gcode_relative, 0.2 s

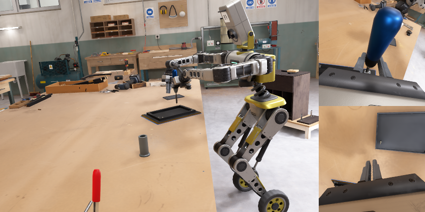R 455 -393 69, 20 16 -97, -88 -40 -24, 7. L 461 -150 158, 20 -85 -49, -97 -22 0, 34. Base. Camera 937 1622 521, -19 -95 -26, -97 22 -8

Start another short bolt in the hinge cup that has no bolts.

T1 G91 G1 X-5.1 Y-21.2 Z-9.0 A-3.0 B1.2 C-9.7 S8.4
T2 G91 G1 X0.0 Y0.0 Z0.0 A0.0 B0.0 C0.0 S24.5
